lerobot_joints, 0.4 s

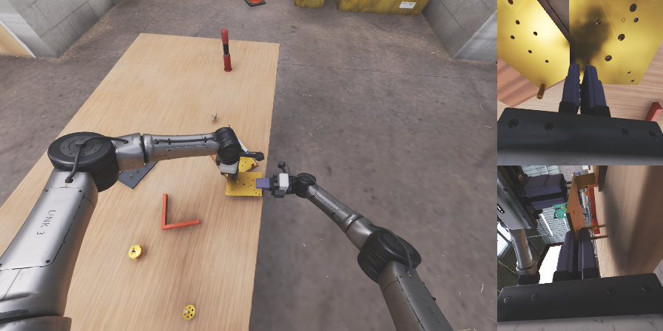R joints 48 17 -79 52 -17 62 -30, 537 15 39, -11 99 0, 1 1 -100, 3. L joints 79 26 -106 83 84 -66 148, 562 118 69, 0 -4 -100, -100 2 0, 6. Torso joints 339. Base. Head 8 60. Camera 226 10 712, 50 7 -87, 14 -99 0
{"right_j1.pos": 47.7, "right_j2.pos": 16.9, "right_j3.pos": -78.7, "right_j4.pos": 52.0, "right_j5.pos": -16.7, "right_j6.pos": 61.6, "right_j7.pos": -30.2, "right_grip.pos": 3, "left_j1.pos": 79.4, "left_j2.pos": 25.8, "left_j3.pos": -106.0, "left_j4.pos": 82.7, "left_j5.pos": 84.0, "left_j6.pos": -66.3, "left_j7.pos": 148.3, "left_grip.pos": 7, "t1.pos": 339.3, "forward.pos": 0.0, "left.pos": 0.0, "turn_left.pos": 0.0, "pan.pos": 8.3, "tilt.pos": 59.9}

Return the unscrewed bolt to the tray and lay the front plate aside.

{"right_j1.pos": 47.8, "right_j2.pos": 17.0, "right_j3.pos": -78.9, "right_j4.pos": 52.1, "right_j5.pos": -16.8, "right_j6.pos": 61.3, "right_j7.pos": -29.9, "right_grip.pos": 0, "left_j1.pos": 79.8, "left_j2.pos": 26.0, "left_j3.pos": -105.7, "left_j4.pos": 83.2, "left_j5.pos": 84.2, "left_j6.pos": -66.7, "left_j7.pos": 148.4, "left_grip.pos": 5, "t1.pos": 339.2, "forward.pos": 0.0, "left.pos": 0.0, "turn_left.pos": 0.0, "pan.pos": 8.3, "tilt.pos": 59.9}
